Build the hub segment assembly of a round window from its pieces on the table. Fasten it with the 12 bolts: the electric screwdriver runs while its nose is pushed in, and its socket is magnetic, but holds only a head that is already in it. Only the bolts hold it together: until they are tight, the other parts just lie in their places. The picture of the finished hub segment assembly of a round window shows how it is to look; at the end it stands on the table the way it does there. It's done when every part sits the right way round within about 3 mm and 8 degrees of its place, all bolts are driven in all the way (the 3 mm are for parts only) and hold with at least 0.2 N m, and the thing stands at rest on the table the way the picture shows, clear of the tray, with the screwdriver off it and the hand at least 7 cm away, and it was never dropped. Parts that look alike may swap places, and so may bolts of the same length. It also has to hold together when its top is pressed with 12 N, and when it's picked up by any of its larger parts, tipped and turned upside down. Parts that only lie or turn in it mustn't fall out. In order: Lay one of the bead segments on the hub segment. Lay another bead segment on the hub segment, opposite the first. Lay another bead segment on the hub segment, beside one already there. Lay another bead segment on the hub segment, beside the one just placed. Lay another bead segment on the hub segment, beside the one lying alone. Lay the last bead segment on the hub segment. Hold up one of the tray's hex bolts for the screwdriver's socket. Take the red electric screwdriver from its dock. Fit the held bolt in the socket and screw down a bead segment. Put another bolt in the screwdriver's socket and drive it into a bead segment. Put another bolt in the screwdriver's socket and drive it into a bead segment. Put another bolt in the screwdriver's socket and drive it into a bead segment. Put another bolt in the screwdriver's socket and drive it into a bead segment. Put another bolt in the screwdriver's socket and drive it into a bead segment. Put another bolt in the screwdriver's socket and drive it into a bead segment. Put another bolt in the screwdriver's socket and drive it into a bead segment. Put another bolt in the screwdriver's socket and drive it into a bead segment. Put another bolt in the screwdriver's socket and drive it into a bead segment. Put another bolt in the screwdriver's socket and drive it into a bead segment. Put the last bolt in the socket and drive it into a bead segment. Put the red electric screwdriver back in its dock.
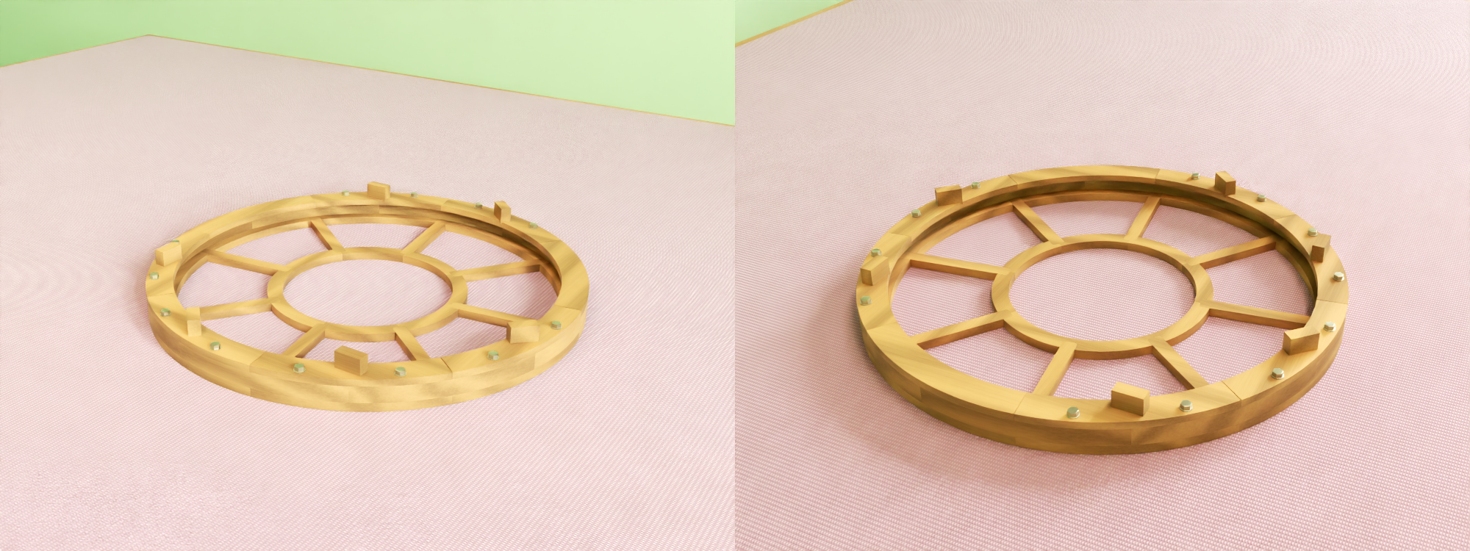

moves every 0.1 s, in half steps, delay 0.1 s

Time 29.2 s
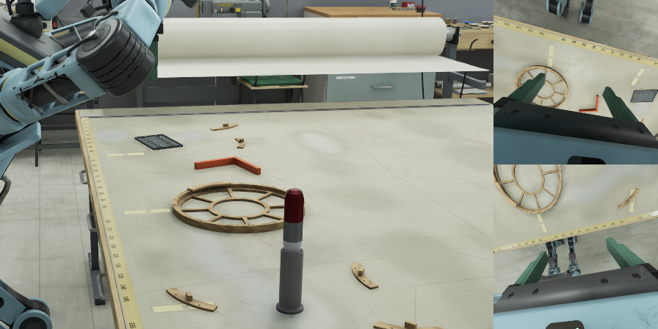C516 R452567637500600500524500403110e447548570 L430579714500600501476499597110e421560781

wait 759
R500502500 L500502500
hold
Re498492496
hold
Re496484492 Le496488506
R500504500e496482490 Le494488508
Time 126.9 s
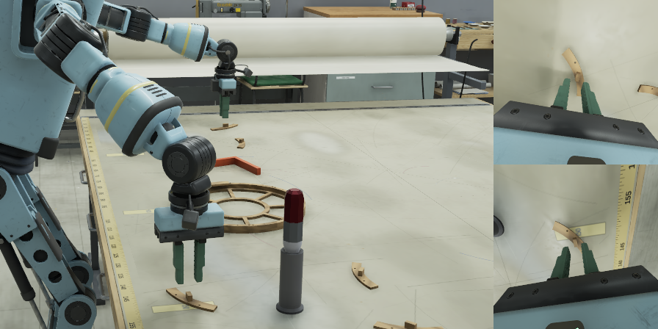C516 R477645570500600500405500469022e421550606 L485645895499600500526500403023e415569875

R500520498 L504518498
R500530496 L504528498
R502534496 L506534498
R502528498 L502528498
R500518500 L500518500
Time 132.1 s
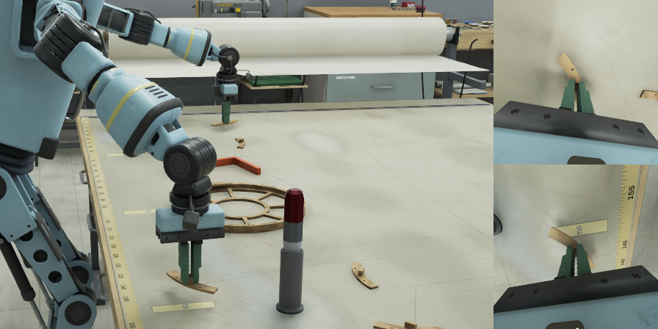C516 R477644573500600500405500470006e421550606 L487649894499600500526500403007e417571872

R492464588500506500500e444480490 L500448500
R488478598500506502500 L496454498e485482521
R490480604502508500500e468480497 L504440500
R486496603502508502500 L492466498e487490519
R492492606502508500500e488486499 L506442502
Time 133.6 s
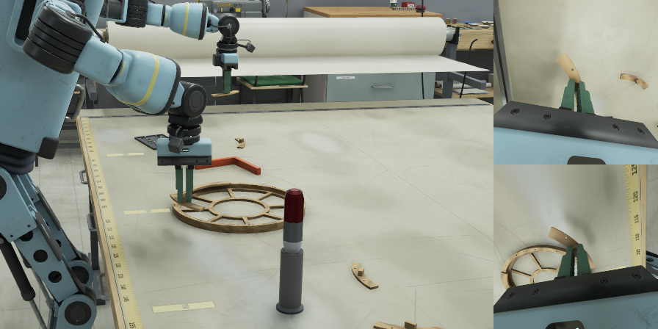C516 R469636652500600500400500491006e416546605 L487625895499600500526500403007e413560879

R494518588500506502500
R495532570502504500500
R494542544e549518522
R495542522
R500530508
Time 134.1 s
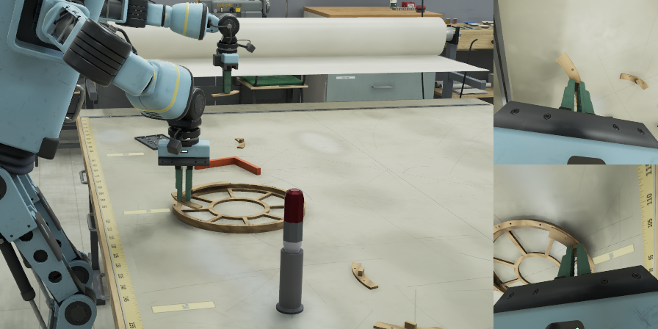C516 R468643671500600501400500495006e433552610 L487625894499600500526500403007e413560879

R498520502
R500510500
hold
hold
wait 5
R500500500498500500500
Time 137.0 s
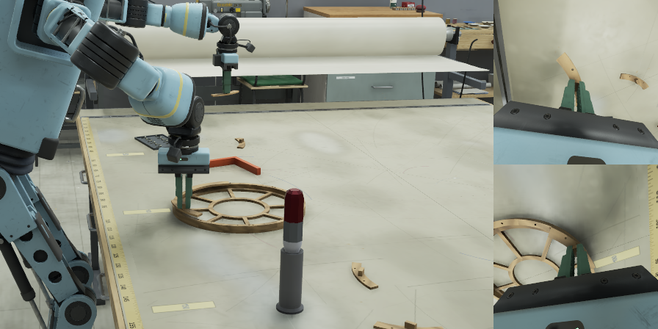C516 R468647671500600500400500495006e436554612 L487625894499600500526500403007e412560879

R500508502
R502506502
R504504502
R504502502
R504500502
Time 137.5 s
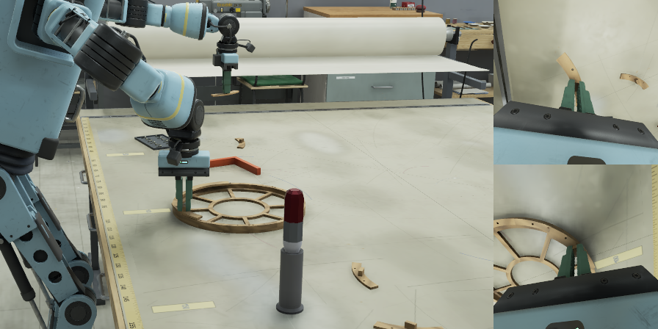C516 R468648672500600500400500496006e437555613 L487625894499600500526500403007e412560879

R504500502
R502504500
R500506500
R500508500
R500508500500500500500
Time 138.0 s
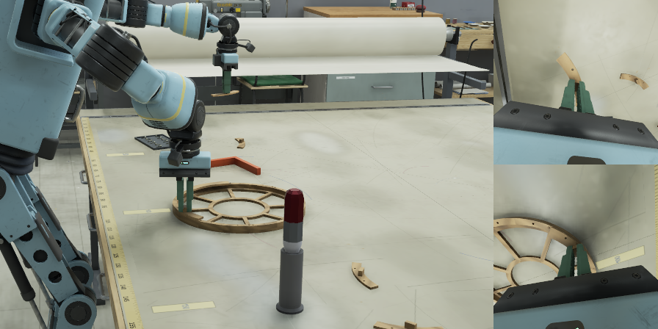C516 R468649672500600500400500496006e438555613 L487625894499600500526500403007e412560879

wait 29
R500506500
R500504500
R502502500500500500514
R502502500500500500511
hold
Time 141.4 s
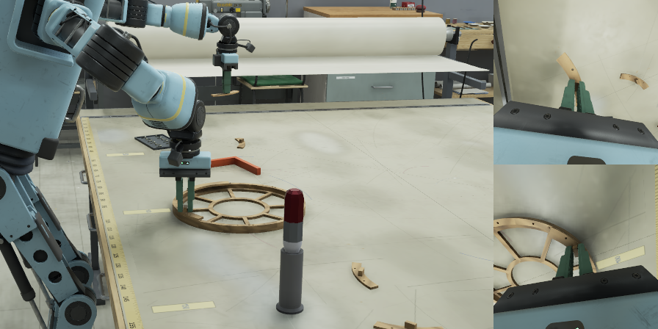C516 R468649672500600500400500496018e438555613 L487625894499600500526500403007e412560879

hold
R498498500
R500486500
R504470502500500500512
R511450512
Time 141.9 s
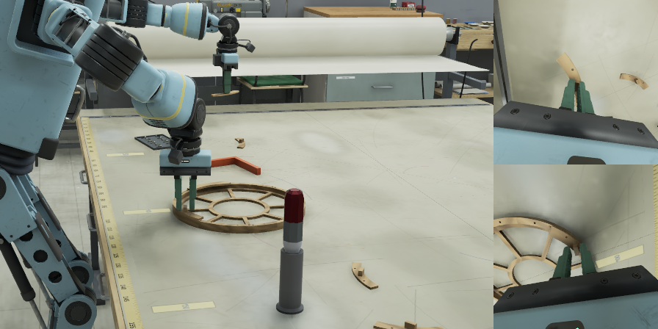C516 R469647672500600500400500496017e438555613 L487625894499600500526500403007e412560879

R523434525
R538434540
R552440550
R560448557
R562454557
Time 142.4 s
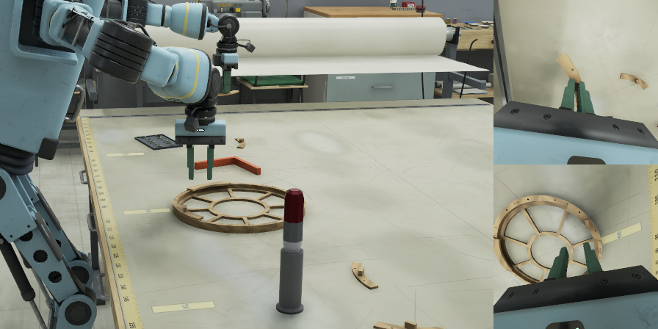C516 R478631682500600500400500496029e443552616 L487625894499600500526500403007e412560879

R560462555
R554466548
R546472540
R537476532
R523484521e521490523
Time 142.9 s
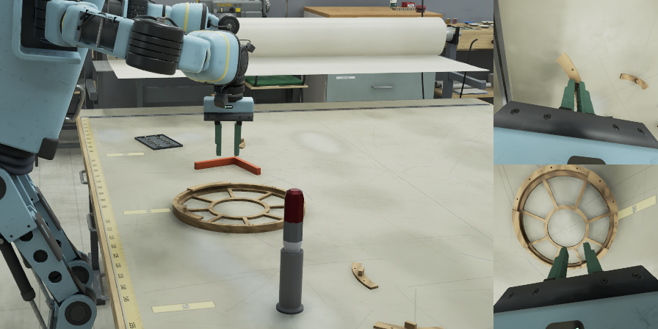C516 R492622694500600500400500496029e457551627 L487625894499600500526500403007e412560879

R513492515
R508498506
hold
R500500500
hold
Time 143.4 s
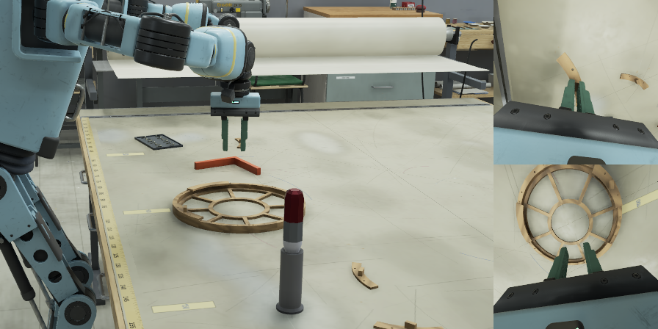C516 R495620697500600500400500496029e460550630 L487625894499600500526500403007e413560879

hold
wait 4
B500498500
B500495500
B501492500
R500500498 B501489500
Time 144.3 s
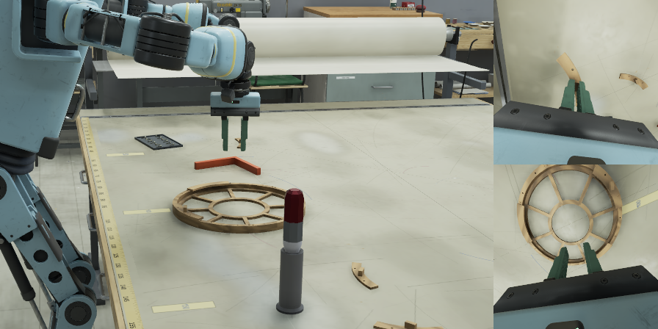C516 R495620696500600500400500496029e460550629 L487625893499600500526500403007e413559878

B501486500
B501483500
B502480500
B502477501
B502475501
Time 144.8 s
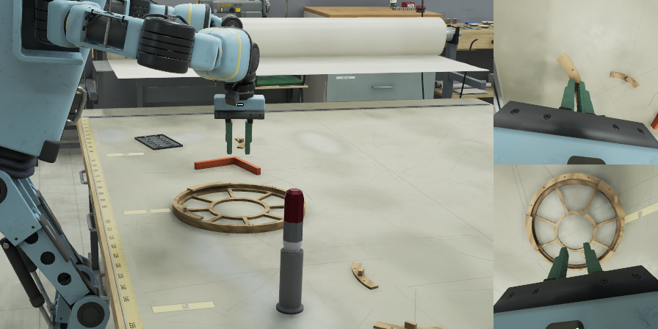C516 R498620688500600500400500496029e463550621 L490625885499600500526500403007e415559870

B502473500
B503471500
B503468500
B503466501
B503465501
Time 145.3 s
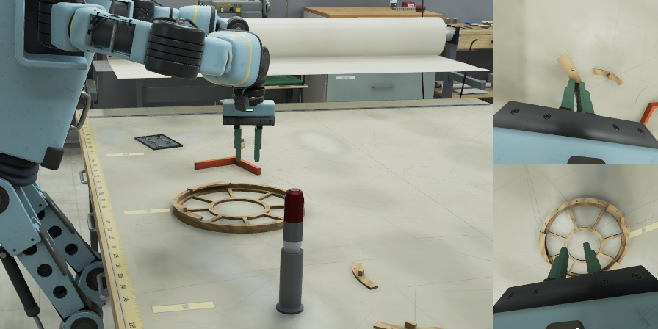C516 R503620673500600500400500496029e468550607 L495625870499600500526500403007e420559856

B503464501
B503463500
B503461500
B503460500
B503460501
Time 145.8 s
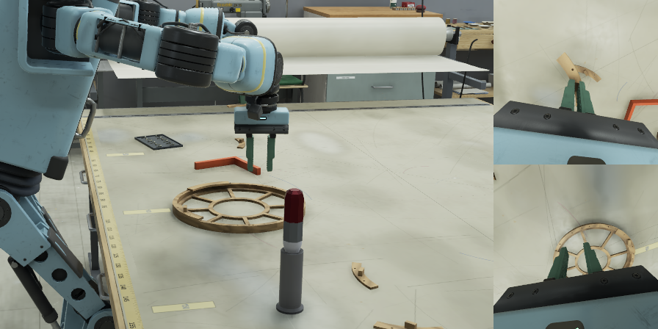C516 R510620654500600500400500495029e475550589 L501625851499600500526500404007e426559837

B503460501
B503460501
B503460500
B503461500
B503462500
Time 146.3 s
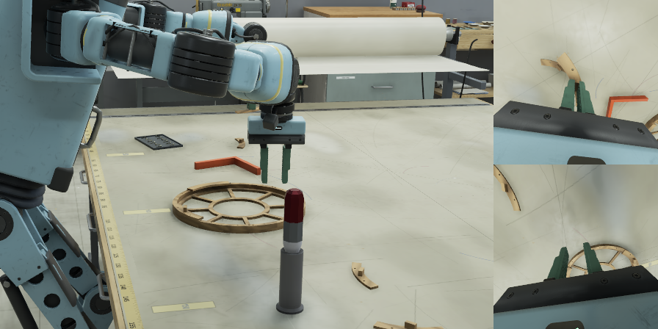C516 R516620634500600500400500495029e482550568 L507625831499600500526500404007e433559817

B503462501
B503463501
B503465500
B503467500
B503468500
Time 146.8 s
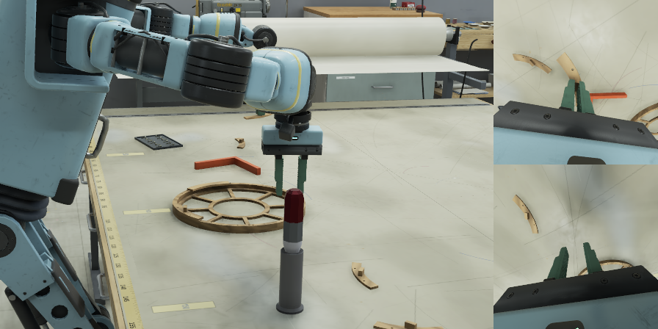C516 R523620615500600500400500495029e488550549 L514625812499600500527501404007e439559798

B503470501
B502472501
B502475500
B502478500
B502480500
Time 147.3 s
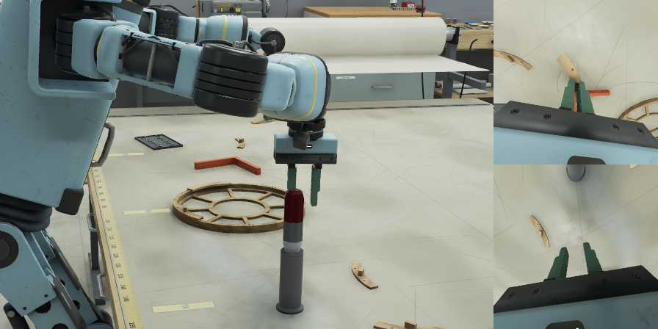C516 R528620601500600500400500495029e494550535 L518624798499600500527501404007e444559783

B501483500
B501485500
B501488501
B501492501
B500495500
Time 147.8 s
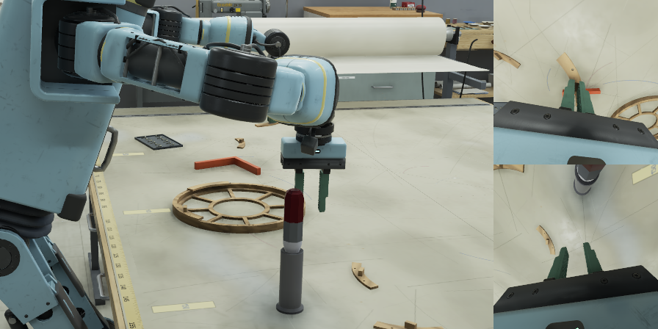C516 R531620593500600500400500495029e497550526 L521624791499600500527501404007e447559775

hold
hold
hold
hold
hold
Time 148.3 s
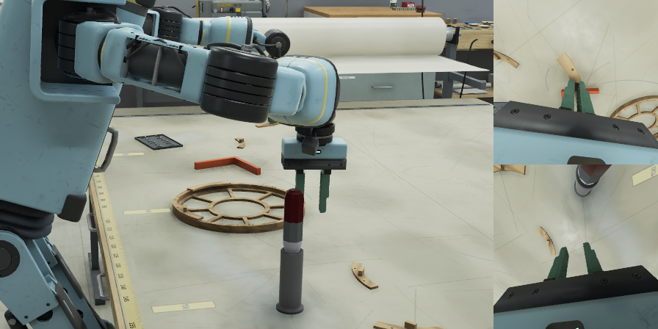C516 R531620593500600500400500495029e497550525 L521625790499600500527500404007e447559774

hold
hold
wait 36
R502500500500500500492 L500500498
R512502501500496500500 L501502488500496500500
R526504501500492500500 L501504474500490500500
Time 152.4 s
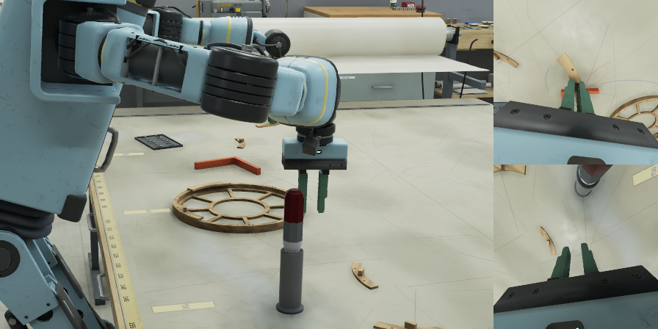C516 R531620593500600500400500495021e497550525 L521625790499600500527500404007e447559773

R548506500500486500500 L504508448500478500500
R568508497500480500500 L509510422500466500500
R577512483500474500500 L510510406500458500500
R579516467500468500500 L510512400500452500500
R574518451500464500500 L508516400498446500500
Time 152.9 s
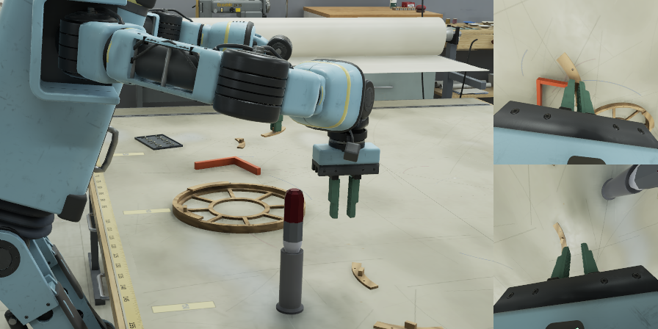C516 R547622591499600500403499477021e501551530 L523627772499600501553501415007e447561773

R567518441500464498500 L510518400498442500500
R553520430500464498500 L512516400500442500500
R541524422500462498500 L512514398500442500500
R530526413500462500500e487502483 L510514398498442500500
R524526409500464500500 L510514398498444500500
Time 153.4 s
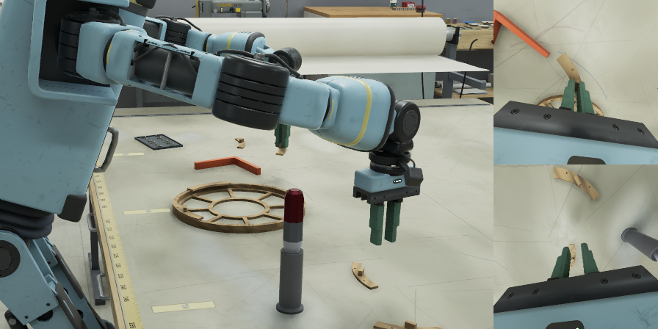C516 R562628573500600500416500445021e501554530 L526631745500600500588500453007e452566768

R524528413500466498500 L510518400500446500500
R523536419500468498500 L508520400500448500500
R521538427498472500500 L508528408500454500500e534518459
R517540439498478500500 L507536422500462500500
R510540456500486500500 L504542446500478500500
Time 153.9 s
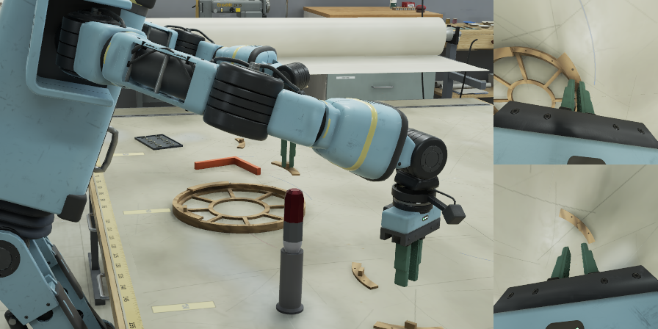C516 R568637551500600500435500424021e498556528 L528637719500600501600500497007e461571758

R505538472 L501544468498492500500
R502530488 L501536486
R500520496 L500524496
R500510500 L502510500
hold
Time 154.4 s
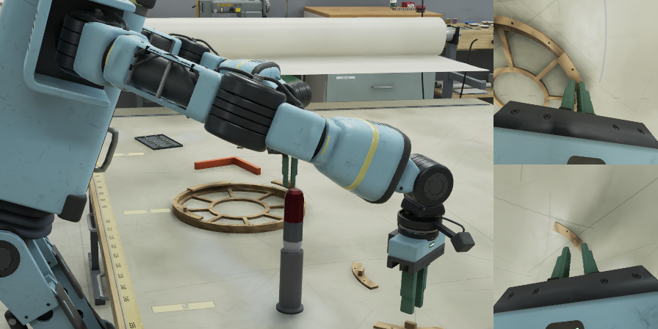C516 R569645546500600500438500421021e499561530 L529646713500600500600500504007e464576752

hold
hold
L498500500500498500500
hold
hold
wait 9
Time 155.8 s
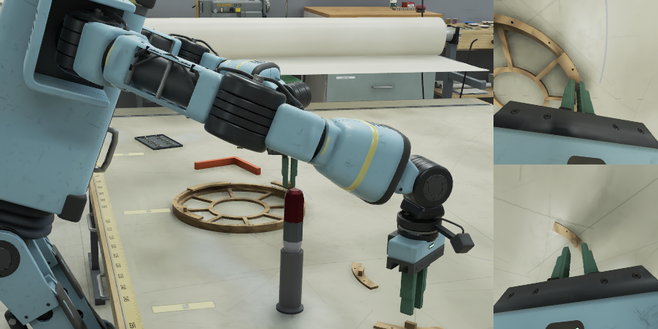C516 R569645546500600500438500421021e499561530 L528646713500600500600500505007e464577752

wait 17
R500508500 L502502500
R500516500 L504508500498500500500
R502528500 L504510498
R502534500 L502510498498502500500
R500530500 L500506498
R500520500500498500478 L498502498
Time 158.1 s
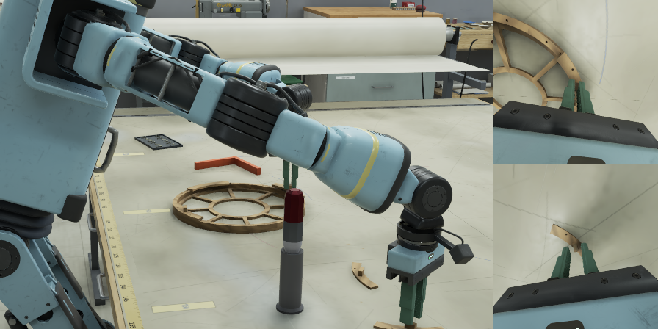C516 R569650546500600500438500421021e500564532 L529648712500600499600500504007e464578751

R500510500 L496500496
L494502496
hold
L500504498
L502508498
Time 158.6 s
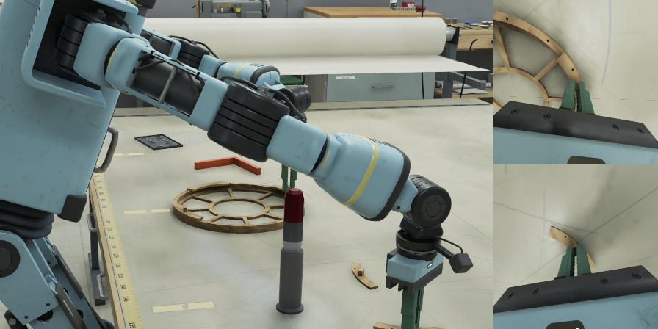C516 R569653546500600500439500421006e500565533 L528648712500600499600500504007e464578752

L500510500
L500508500
hold
hold
hold
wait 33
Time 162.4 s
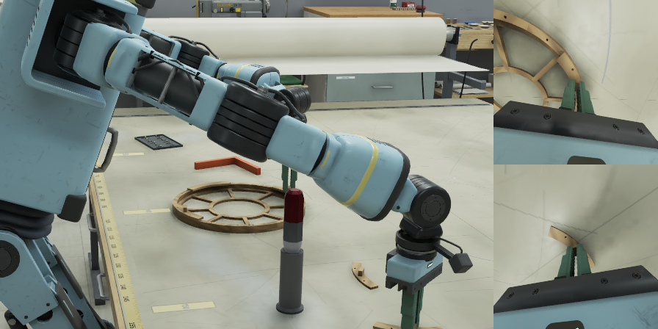C516 R569653546500600500439500421006e500565533 L528649711500600499600500504007e464578751

R502490500 L500506500
R502474502 L500502502500500500514
R497452520 L500502502500500500511
R492438542500502500500
R485438565e499464488 L500486500
R481452581 L498472500500500500512
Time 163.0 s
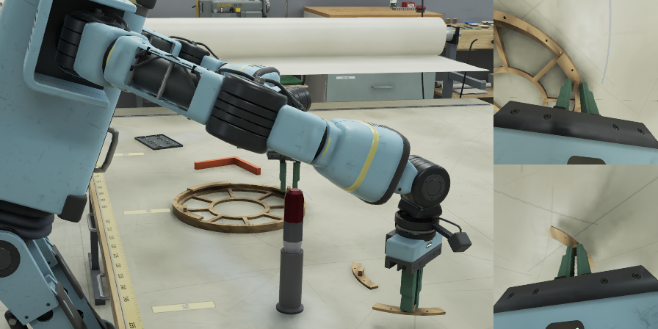C516 R568644550500600500438500421006e499560530 L528649712500600499600500504018e464578751

R478466591 L491452516
R480476593500502500500 L480436537
R474480595 L468438557
R466482595500502500500 L455454570
R458486594e517492523 L449470580
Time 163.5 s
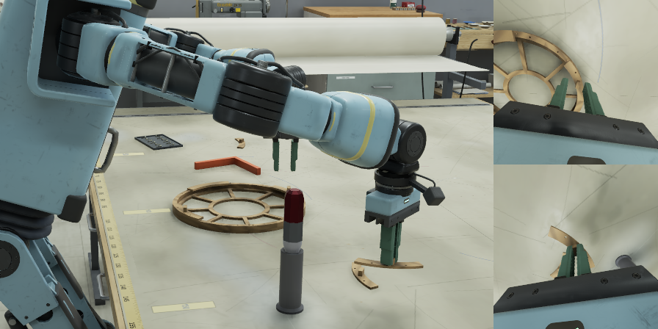C516 R563635574500600500437500422006e502556532 L525636718501600499600499504030e459572760

R452490594500502502500 L448476586
R444494590 L446480588502500502500
R440498586 L444484590
R439498582502502500500 L446482588
R437500577 L444484588e428470539
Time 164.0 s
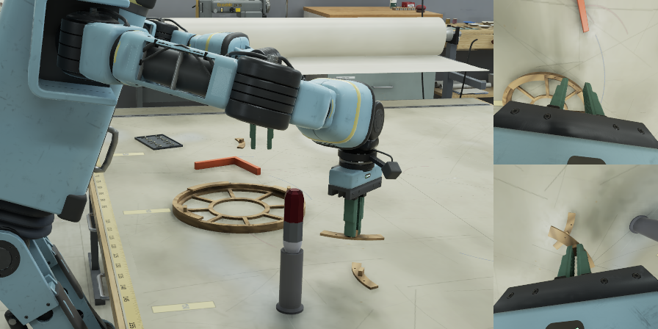C516 R549632598500600499436499423006e506555538 L510629741500600499600500504030e441567775

R435504573500502500500 L446484588
R431508573 L448482588
R427510569500502502500e518508539 L448482586
R425506567 L446482586502498500500
R423506571500502500500 L447482582
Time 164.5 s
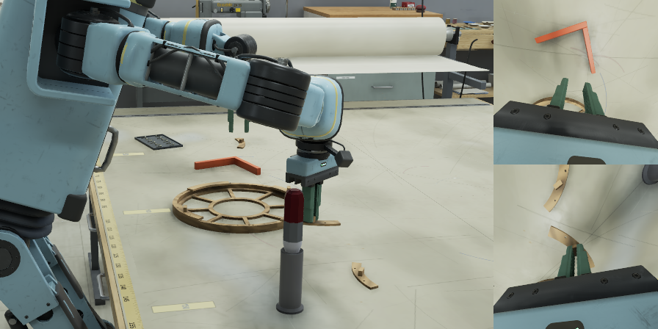C516 R531633618500600499435499424006e510558547 L496625765500600499600500504030e422560784

R419508573 L449484578
R421508573 L459486566
R425508571 L468488553
R427512571502502500500 L479492535
R427516571e509522578 L487496523
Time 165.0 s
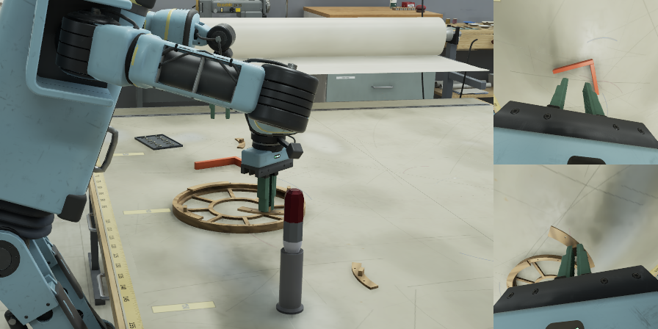C516 R510635637500600499434499425006e515562563 L484620783500600500600500505030e408554786

R431522565 L494498512
R439524560500502500500
R454530544
R467536531
R483532515
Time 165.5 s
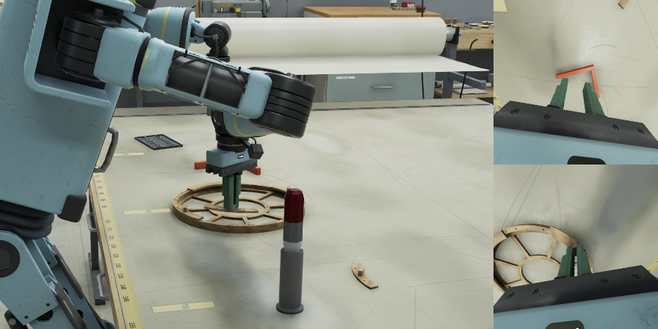C516 R493641653500600499433500426006e515570582 L482620787500600500600500505030e406554786

R492522506
R500510500
R500504500
hold
hold
